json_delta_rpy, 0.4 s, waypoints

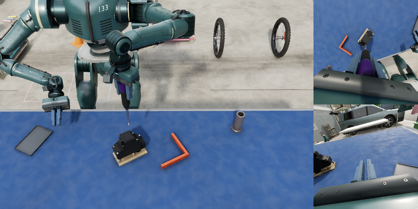R 446 -151 109, 95 18 -24, 18 -98 -1, 9. L 514 171 350, 0 0 -100, -58 -81 0, 35. Base. Camera 1233 290 1035, -69 -1 -72, 0 100 -1

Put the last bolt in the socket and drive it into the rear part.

{"right": {"position": {"x": -0.1, "y": -0.1, "z": 0.1}, "grip": 0.09}, "left": {"position": {"x": 3.6, "y": 48.4, "z": -66.2}, "rotation": {"roll": 0.3, "pitch": 0.0, "yaw": -5.4}, "grip": 0.00}}
